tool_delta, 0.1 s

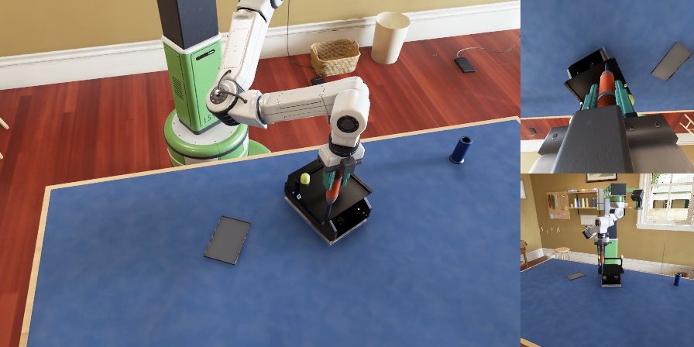R 187 807 679, -1 100 1, -94 -1 -33, 30. Base. Camera 1819, 0 75 66, 100 0 0

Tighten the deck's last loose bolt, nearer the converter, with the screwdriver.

R500500503500500500470 B500500500
